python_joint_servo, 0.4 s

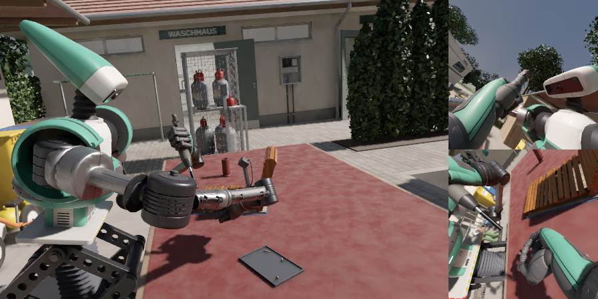R joints 88 36 -96 80 145 -87 -7, 380 -60 92, -96 4 -26, 15 91 -39, 0, tips 18 41 106, 19 53 108, 7 45 62, -10 43 56, -22 42 51. L joints 12 17 -9 124 141 -75 -1, 282 56 316, -80 -56 23, -55 53 -65, 0, tips 66 -95 79, 21 -42 76, 5 -42 77, -11 -35 73, -28 -42 75. Torso joints 180. Base. Camera 361 -936 481, 11 97 -22, 99 -14 -9
right.servo_j([1.530, 0.636, -1.676, 1.389, 2.523, -1.515, -0.115])
right.gripper.move(0.000)
right.move_thumb(0.018, 0.041, 0.106)
right.move_index(0.019, 0.053, 0.108)
right.move_middle(0.007, 0.045, 0.062)
right.move_ring(-0.010, 0.043, 0.056)
right.move_little(-0.022, 0.042, 0.051)
left.servo_j([0.218, 0.294, -0.162, 2.171, 2.465, -1.301, -0.012])
left.gripper.move(0.000)
left.move_thumb(0.066, -0.095, 0.079)
left.move_index(0.021, -0.042, 0.076)
left.move_middle(0.005, -0.042, 0.077)
left.move_ring(-0.011, -0.035, 0.073)
left.move_little(-0.028, -0.042, 0.075)
torso.move(0.180)
base.move(0.000, 0.000, 0.000)

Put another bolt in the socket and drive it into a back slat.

right.servo_j([1.507, 0.667, -1.635, 1.453, 2.564, -1.478, 0.115])
right.move_thumb(0.021, 0.058, 0.094)
right.move_index(0.023, 0.037, 0.096)
right.move_little(-0.021, 0.042, 0.051)
left.servo_j([0.231, 0.255, -0.234, 2.122, 2.439, -1.339, -0.071])
left.move_thumb(0.065, -0.096, 0.079)
left.move_index(0.021, -0.042, 0.074)
left.move_middle(0.005, -0.041, 0.073)
left.move_ring(-0.011, -0.036, 0.069)
left.move_little(-0.029, -0.042, 0.074)
torso.move(0.179)
